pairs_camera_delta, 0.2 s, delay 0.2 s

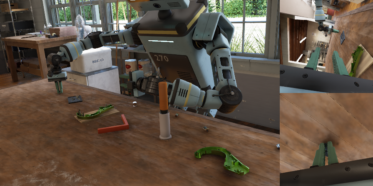R -512 -11 1804, 8 95 30, -100 9 -3, 8. L -80 -59 1336, -70 -16 70, 8 95 29, 33. Base. Camera 1264, -7 -95 -30

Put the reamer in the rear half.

R: position x=-1 y=-26 z=-10 grip=-8 | L: rotation rx=+0.0 ry=-0.1 rz=+0.0
